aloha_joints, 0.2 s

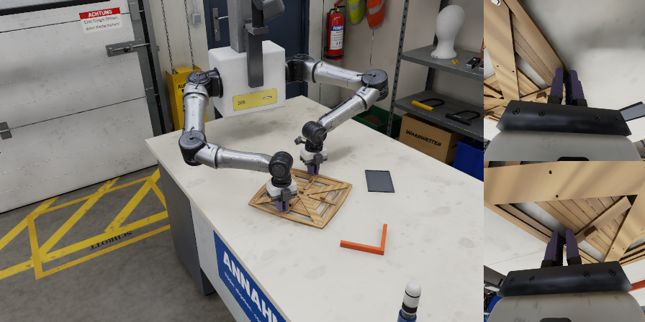R joints 72 23 -80 77 -107 89 54, 600 -105 26, 0 0 -100, 1 100 0, 10. L joints 91 32 -112 115 82 -70 -96, 435 107 26, 0 0 -100, 0 100 0, 9. Torso joints 222. Base. Camera 1651 -568 896, -82 26 -51, 33 94 -6
[1.590, 0.553, -1.956, 2.000, 1.427, -1.223, -1.677, 0.10, 1.258, 0.395, -1.402, 1.350, -1.862, 1.551, 0.940, 0.11, 0.222, 0.000, 0.000, 0.000]

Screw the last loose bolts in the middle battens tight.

[1.575, 0.542, -1.923, 1.990, 1.431, -1.249, -1.196, 0.10, 1.281, 0.410, -1.427, 1.352, -1.834, 1.539, 0.454, 0.11, 0.217, 0.000, 0.000, 0.000]
